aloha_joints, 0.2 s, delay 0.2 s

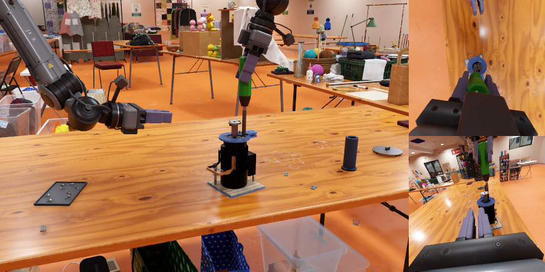R joints 24 48 -101 78 18 48 -148, 260 -120 986, 12 98 -15, 99 -13 0, 12. L joints 70 36 -104 108 -57 -8 38, 337 78 1083, -17 -30 -94, -88 48 0, 37. Torso joints 717. Base. Camera 1160 -602 1236, -79 53 -29, 56 83 -1
[1.216, 0.627, -1.816, 1.884, -0.989, -0.131, 0.656, 0.39, 0.426, 0.831, -1.762, 1.358, 0.310, 0.846, -2.581, 0.12, 0.717, 0.000, 0.000, 0.000]

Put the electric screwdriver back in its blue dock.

[1.237, 0.638, -1.800, 1.916, -1.015, -0.125, 0.683, 0.28, 0.427, 0.832, -1.762, 1.358, 0.310, 0.846, -2.580, 0.12, 0.717, 0.000, 0.000, 0.000]
